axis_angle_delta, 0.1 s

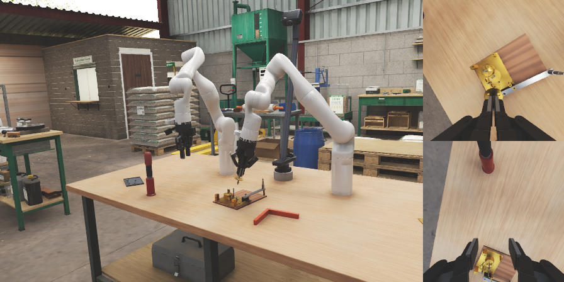R 480 -251 974, 0 0 -100, -95 -31 0, 52. L 424 23 912, 10 -24 -97, -80 56 -22, 3. Camera 1568 829 1297, -75 -63 -18, -64 77 -5

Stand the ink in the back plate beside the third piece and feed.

right position: 0.0 0.0 0.0
left position: -0.5 -0.1 -0.5; rotation: 0.31 0.11 0.94 9.5; gripper: 0.0
